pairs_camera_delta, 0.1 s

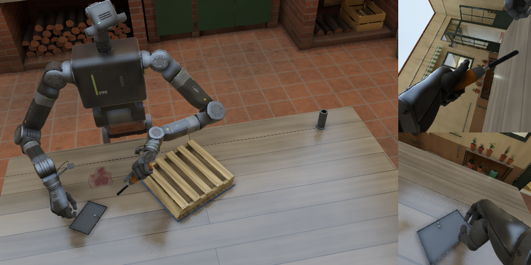R -508 329 1658, 39 63 67, 17 67 -73, 2, tips 18 34 107, 18 60 108, 6 43 74, -10 41 66, -22 39 59. L -210 207 1569, 25 94 -22, 62 2 79, 0, tips 65 -96 79, 21 -30 70, 6 -28 60, -11 -27 53, -27 -36 65. Base. Camera 1415, -4 -73 -68

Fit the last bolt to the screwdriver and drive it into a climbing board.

R: position x=-15 y=+1 z=-13 rotation rx=-2.4 ry=-9.5 rz=+10.3 grip=+1 thumb thumb_x=+0 thumb_y=+0 thumb_z=+0 index index_x=+1 index_y=+0 index_z=+0 middle middle_x=+0 middle_y=+0 middle_z=+0 ring ring_x=+0 ring_y=+0 ring_z=+0 little little_x=+0 little_y=+0 little_z=+0 | L: position x=+2 y=-1 z=-1 rotation rx=+0.1 ry=-0.1 rz=-0.1 thumb thumb_x=-1 thumb_y=+0 thumb_z=+1 index index_x=+0 index_y=+1 index_z=-3 middle middle_x=+0 middle_y=-2 middle_z=-1 ring ring_x=+0 ring_y=-1 ring_z=-3 little little_x=+0 little_y=+0 little_z=-2 | base forward=+0 left=+0 turn_left=+0.0
